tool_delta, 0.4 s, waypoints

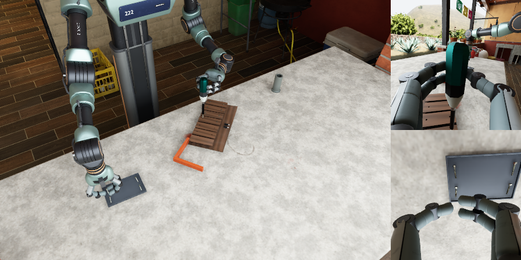R -314 911 598, 3 100 2, 89 -3 46, 6, tips 0 -12 129, 12 12 130, -12 11 131. L 36 767 1032, -45 -6 -89, -89 -1 46, 27, tips 0 23 145, 12 -21 147, -12 -21 146. Base. Camera 964, 0 70 71, 100 0 0

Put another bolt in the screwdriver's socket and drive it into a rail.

R500500500500500500501t500500500i500500500m500499500 L493502502500500500485t500474489i500522492m500522491 B500500500
